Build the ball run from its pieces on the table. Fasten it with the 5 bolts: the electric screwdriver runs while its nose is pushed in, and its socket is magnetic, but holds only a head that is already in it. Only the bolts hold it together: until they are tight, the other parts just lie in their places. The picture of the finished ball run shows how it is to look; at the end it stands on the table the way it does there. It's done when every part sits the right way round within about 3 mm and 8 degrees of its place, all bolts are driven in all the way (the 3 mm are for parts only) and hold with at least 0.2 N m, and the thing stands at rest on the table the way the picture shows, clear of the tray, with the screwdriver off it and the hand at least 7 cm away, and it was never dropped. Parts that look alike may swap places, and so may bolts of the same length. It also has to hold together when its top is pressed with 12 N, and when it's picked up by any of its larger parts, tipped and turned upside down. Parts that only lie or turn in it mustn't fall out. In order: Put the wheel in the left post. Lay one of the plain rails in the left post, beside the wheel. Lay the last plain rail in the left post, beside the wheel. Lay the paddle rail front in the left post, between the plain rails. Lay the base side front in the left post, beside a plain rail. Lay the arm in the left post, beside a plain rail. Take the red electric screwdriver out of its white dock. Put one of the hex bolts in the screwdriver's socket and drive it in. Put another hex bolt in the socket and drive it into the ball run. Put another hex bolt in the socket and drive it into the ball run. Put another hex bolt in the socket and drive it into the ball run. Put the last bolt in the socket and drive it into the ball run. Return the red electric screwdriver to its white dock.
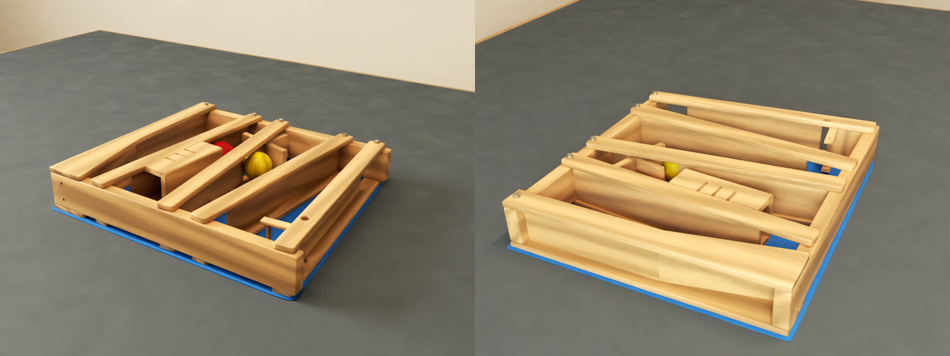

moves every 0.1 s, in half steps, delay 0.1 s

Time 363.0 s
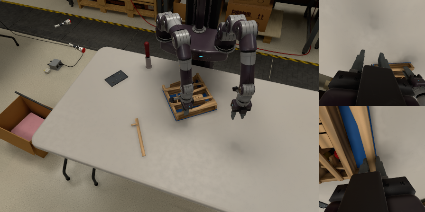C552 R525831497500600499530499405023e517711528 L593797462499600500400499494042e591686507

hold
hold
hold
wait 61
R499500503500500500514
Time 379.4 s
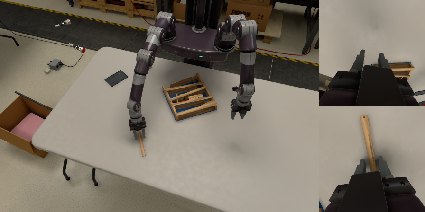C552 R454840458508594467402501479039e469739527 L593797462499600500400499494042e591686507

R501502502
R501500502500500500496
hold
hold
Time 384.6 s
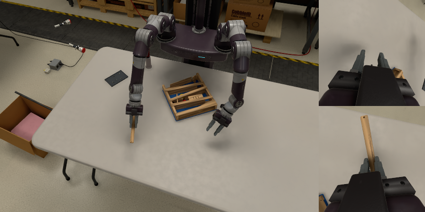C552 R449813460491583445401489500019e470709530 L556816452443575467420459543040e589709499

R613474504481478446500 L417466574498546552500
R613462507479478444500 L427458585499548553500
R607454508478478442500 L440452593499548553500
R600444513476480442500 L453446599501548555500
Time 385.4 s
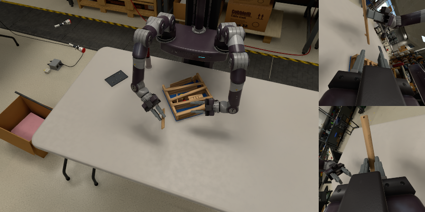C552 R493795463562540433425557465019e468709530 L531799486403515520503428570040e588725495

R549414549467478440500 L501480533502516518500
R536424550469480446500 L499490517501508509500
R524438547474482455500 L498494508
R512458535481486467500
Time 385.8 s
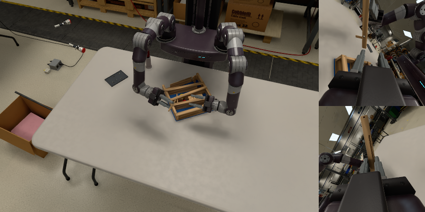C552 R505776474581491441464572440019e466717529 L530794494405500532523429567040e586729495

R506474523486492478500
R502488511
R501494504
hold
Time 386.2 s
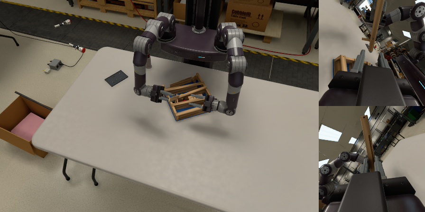C552 R506771478581476447477571433019e466720529 L530794494405499533523429566040e586729495

R499498503
R499498503
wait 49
L497498502
L489496502
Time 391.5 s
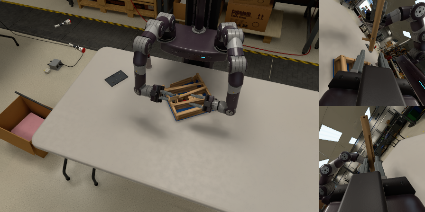C552 R506771478581476447477571433019e466720529 L530794494405499533523429566040e586729495

L479492504
L467490505498500501500
L458488506
L454488507
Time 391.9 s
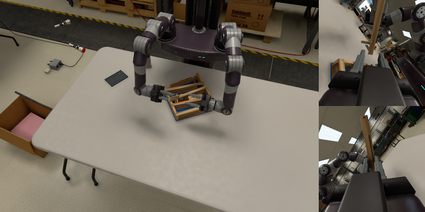C552 R506771478581476447477571433019e466720529 L525793495405499533524429567040e583728495

L455490508
L459492511500500500503
L466494511
L475496509500500500489
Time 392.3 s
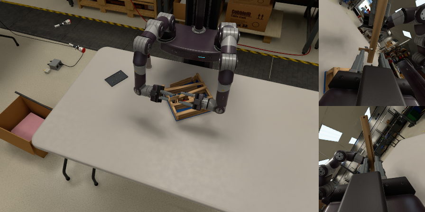C552 R506771478581476447477571433019e466720529 L514791497406499533524429567043e574726497

L484496506
hold
L498498501
L498498504
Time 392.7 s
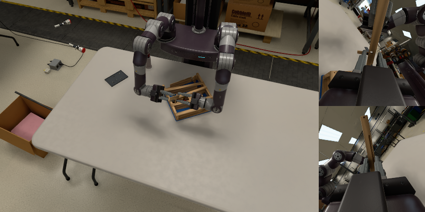C552 R506771478581476447477571433019e466720529 L512791497406499533524429567032e572725497

L498498504
hold
L499498503500500500468
hold
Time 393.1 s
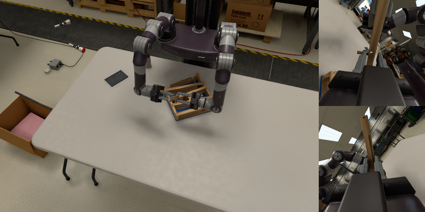C552 R506771478581476447477571433019e466720529 L512791497406499533524429567032e571725497

hold
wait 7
R501498502500500500519
hold
hold
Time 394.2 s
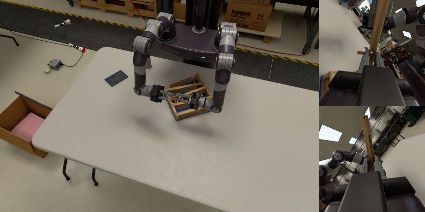C552 R506771478581476447477571433019e466720529 L512791497405499533524429567019e571725497

hold
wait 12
R499498503 L503498501
R493500507 L506498498
R486506512 L509500496
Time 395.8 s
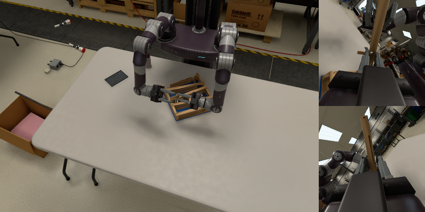C552 R505771479581476447477571433038e466720529 L512791497406499533524429567019e572725497

R477514516502502503500 L517506489494496494500
R468526514508502512500 L526516478488494489500
R463546510516504523500 L533530463478490478500
R458564502522508533500 L535544448470484470500
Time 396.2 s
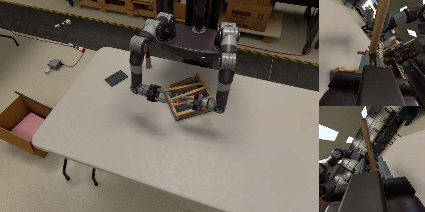C552 R500776481582484445472572437038e462720531 L516794493405507530517432572019e575724497

R452580493532514544500 L539552433462480461500
R446586488537518552500 L547556423457476454500
R434586491539522555500 L560554417458476451500
R419578494537524555500 L567548417462476453500
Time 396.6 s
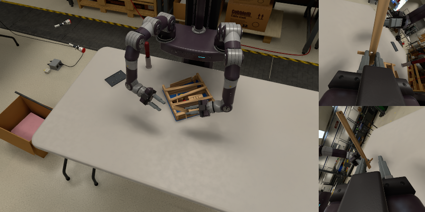C552 R488794479574524437442570459038e457716535 L526805478409540508488455588019e581718497

R410566498536526553500 L573540418464478454500
R401556503533530550500 L579534421467478455500
R396544509529530548500 L587526425472478454500
R391532517528530546500 L592518429473478456500
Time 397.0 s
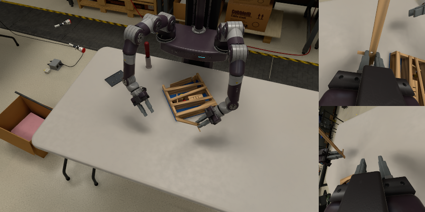C552 R465810479540566437412546492038e456707538 L545815458431569479462490592019e586712499

R389520524526532543500 L597512433476478456500
R390512530525532541500 L600508438480478456500
R392502536525534541500 L604504447483478456500
R400496541524534537500 L605504459488480457500
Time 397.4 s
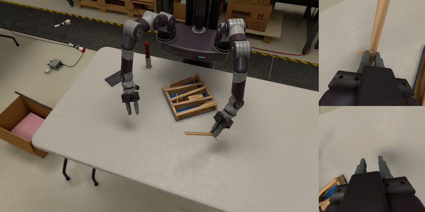C552 R440813486503584446403516520038e456702541 L566818444460581458449518584019e589709501

R418490540522528529500 L590500473493484464500
R435488536517522522500 L577496485496486469500
R441486534514522522500 L570494489498486472500
R451486528512518518500 L556494494499490477500
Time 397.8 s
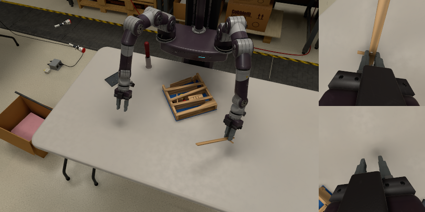C552 R426812493480589458407497537038e456699544 L583818439482586453447532578019e591708503

R472486523509512511500e534530544 L542494498499494481500
R480488521507510507500 L535494498500494486500
R480488521507510507500 L533492499501494487500
R474486519507510507500 L532492498501494487500
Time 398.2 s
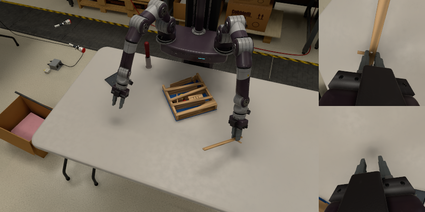C552 R419810498470589466412487545038e463704552 L592817439496588452447539576019e592709505

R476490521507510507500 L531494499500494486500
R476488521508510509500 L532494501500494486500
R475480538515518504500 L558490507504492478500
R476470564523526499500 L589486515511488469500
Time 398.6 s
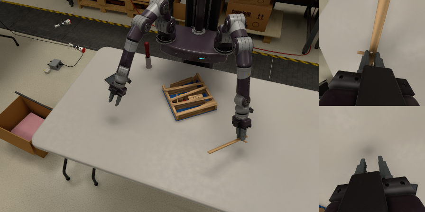C552 R413807504462590478418478553038e465706557 L602816439511588454449545574019e593709507

R497466572527528487500 L597486534521486467500
R530468567525526469500 L585490556533486471500
R555472547518518459500 L562496579547492483500
R567476525511510455500 L531502597558496500500
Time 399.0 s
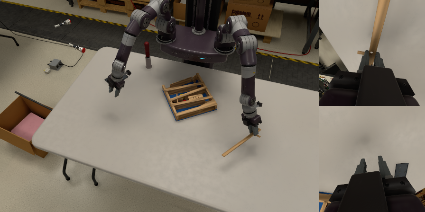C552 R418800518478597499424483563038e464698559 L620814449531592477452536580019e597704504

R560480508504506459500 L493506605561502519500
R542486498498502472500 L457510598558506536500
R525492498497500485500 L437508578547508545500
R512496499499500491500 L431504558538508549500
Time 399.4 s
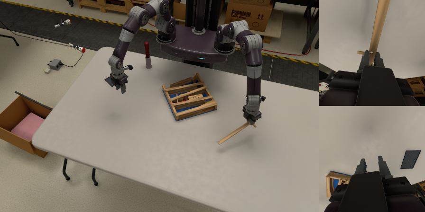C552 R427797518497600500424498565038e463695559 L616815468515598512452497587019e600702501

L441500534523508542500
L459500518512506533500
L477500508506502520500
L489500505
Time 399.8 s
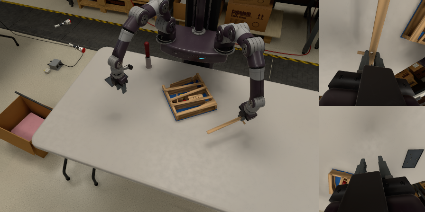C552 R428797518500600500424500565038e462695559 L605816474490596527461471587019e602705500

hold
hold
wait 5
R498496501 L499494503
R498486501 L499484503
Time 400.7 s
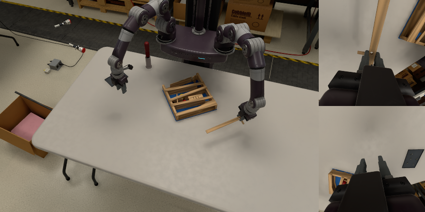C552 R428797518500600500424500565038e462695559 L604816474488595528461470587019e602705500

R499470503e499472498 L499470503e499474498
R502460503e498458497 L501460502
R501464502 L501462502
R501476502e499478498 L501476502e499478498
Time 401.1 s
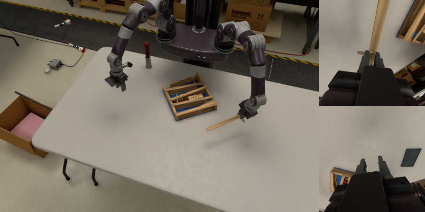C552 R428790518500600500424500565038e463688559 L604809474488595528461470587019e602698500

hold
L498496501
hold
hold
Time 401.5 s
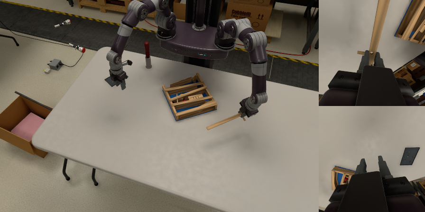C552 R428788518500600500424500565038e462687559 L604807474488595528461470587019e602697499

L501498502
L501498502
B498498500
B494493500
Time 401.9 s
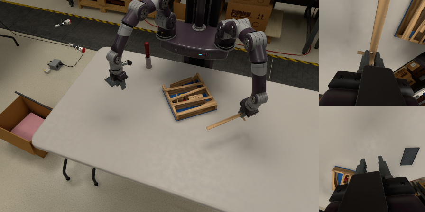C552 R428788518500600500424500565038e462687559 L604807474488595528461470587019e602697499

B488486500
B482479500
B477473500
B472468500
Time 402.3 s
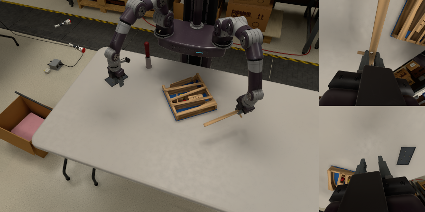C552 R422788528500600500424500565038e456687569 L598807484488595528461470587019e596696510

B468463500
B464459500
B461454500
B459452500
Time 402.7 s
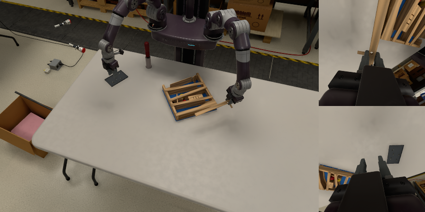C552 R410788548500600501424500565038e445687589 L586807504488595528461470587019e585697530

B456450500
B455448500
B454447500
B455448500
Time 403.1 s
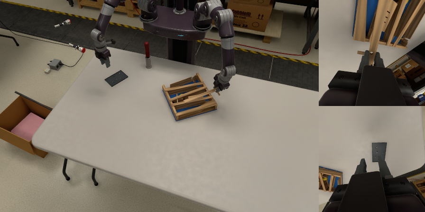C552 R397788570500600500424500565038e433687608 L573807527488595528461470587019e573697549

B455449500
B457451501
B460454501
B463457500
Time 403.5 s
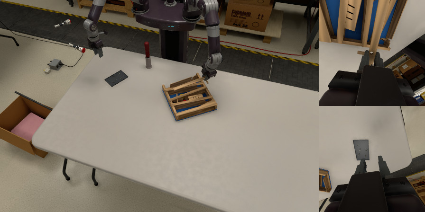C552 R380788598500600500424500565038e415687639 L557807555488595527461470587019e555697580

B467462500
B471467500
B476472500
B482478500
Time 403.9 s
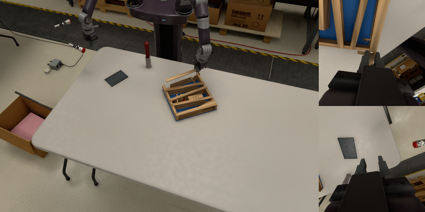C552 R371788614500600500424500565038e407687653 L547807571488595527461470587019e547697594

B487484500
B493492500
hold
hold
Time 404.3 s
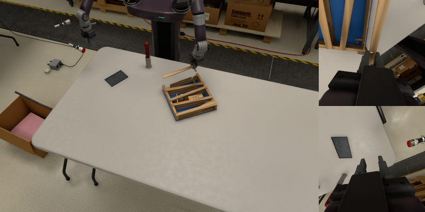C552 R367788621500600500424500565038e402687661 L543807577488595527461470587019e542697602

hold
hold
hold
hold
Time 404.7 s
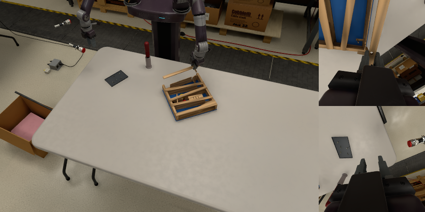C552 R368788620500600500424500565038e402687661 L544807577488595528461470587019e542697602

hold
hold
hold
hold
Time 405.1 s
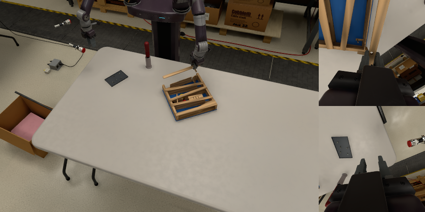C552 R368788620500600500424500565038e402687661 L544807577488595528461470587019e542697602

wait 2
L501506502
L501514502
L501528502
L499538503
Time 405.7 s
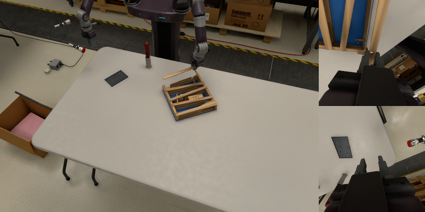C552 R368788620500600500424500565038e402687661 L544810577488595528461470587019e543698601

L499544503
L501542502
L501534502
L501522502
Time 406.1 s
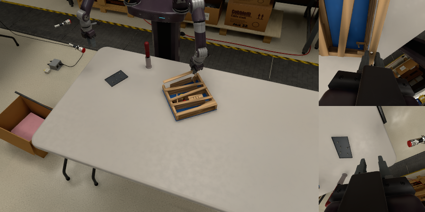C552 R368788620500600500424500565038e402687661 L544820577488595528461470587019e543707599

L499512503
L501504502
L501500502
hold
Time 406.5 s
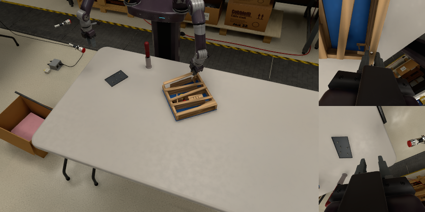C552 R368788620500600500424500565038e402687661 L544822577488595528461470587019e543709598

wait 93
L498502501499498498500
L500508500496498498500
L501514502
L501514502
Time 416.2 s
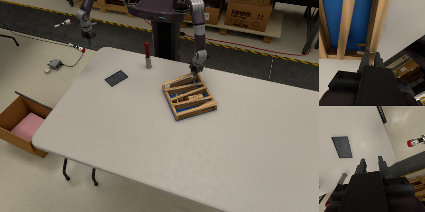C552 R368788620500600500424500565038e402687661 L544823577489596526460472587019e543710598

L501512502
L499508503
hold
L498500501
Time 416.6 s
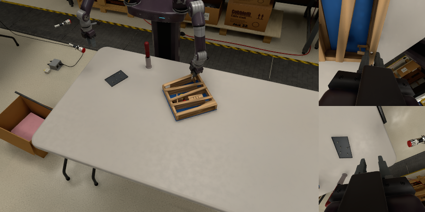C552 R368788620500600500424500565038e402687661 L544826577489596526460472587019e543712598

hold
L501498502
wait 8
L499500503
L500502500
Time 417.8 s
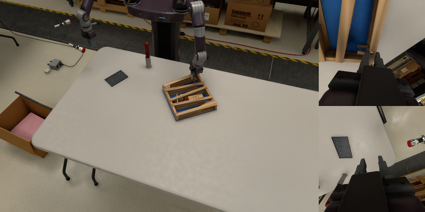C552 R368788620500600500424500565038e402687661 L544826577489596526460472587019e543712598

L500504500
L499504503
hold
L499504506
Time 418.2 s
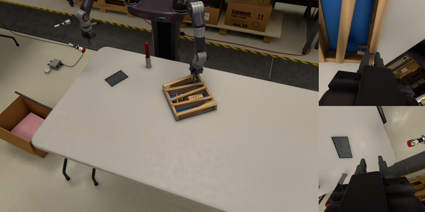C552 R367788620500600500424500565038e402687661 L544827576489596526460472587019e543712597

hold
L498504508
L497504509499500498500
L496506512496500498500
